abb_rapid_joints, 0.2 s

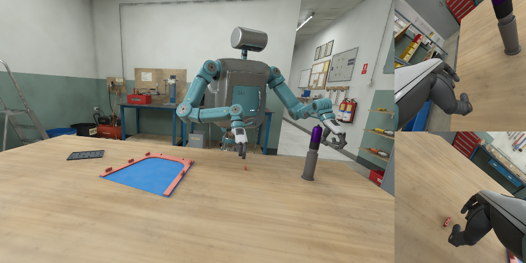R joints 22 35 -42 115 1 -85 80, 462 -216 51, 9 12 -99, 86 -51 1, 20, tips 17 22 107, 17 71 108, 7 44 74. L joints 37 25 -31 95 20 -74 28, 569 199 101, 1 -2 -100, -100 7 -2, 21, tips 17 -21 106, 17 -72 108, 6 -44 74. Torso joints 319. Base. Camera 1102 -691 353, -91 35 -24, 35 94 4
T_ROB_R: MoveAbsJ [22.0,34.5,-41.9,114.7,0.7,-85.0,80.2], vmax, fine, tool0;
T_ROB_R: g_MoveTo 20.3;
T_ROB_R: Set_thumb [16.7,22.2,106.5];
T_ROB_R: Set_index [16.7,71.2,107.9];
T_ROB_R: Set_middle [6.6,43.8,74.1];
T_ROB_L: MoveAbsJ [36.7,24.7,-30.7,95.2,20.3,-74.2,27.8], vmax, fine, tool0;
T_ROB_L: g_MoveTo 21.5;
T_ROB_L: Set_thumb [17.0,-21.5,106.3];
T_ROB_L: Set_index [16.6,-72.3,107.6];
T_ROB_L: Set_middle [6.3,-43.7,73.8];
Set_torso [318.9];
Set_base [0.0,0.0,0.0];

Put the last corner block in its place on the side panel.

T_ROB_R: MoveAbsJ [26.3,31.8,-45.2,110.0,0.0,-89.6,77.5], vmax, fine, tool0;
T_ROB_R: g_MoveTo 20.2;
T_ROB_R: Set_thumb [16.7,22.5,106.5];
T_ROB_R: Set_index [16.5,71.1,108.0];
T_ROB_R: Set_middle [6.6,43.8,73.4];
T_ROB_L: MoveAbsJ [36.6,24.7,-30.7,95.1,20.3,-74.0,27.7], vmax, fine, tool0;
T_ROB_L: Set_thumb [17.4,-21.6,106.4];
T_ROB_L: Set_index [16.4,-72.3,107.6];
T_ROB_L: Set_middle [6.3,-43.7,73.9];
Set_base [0.0,-0.1,0.0];
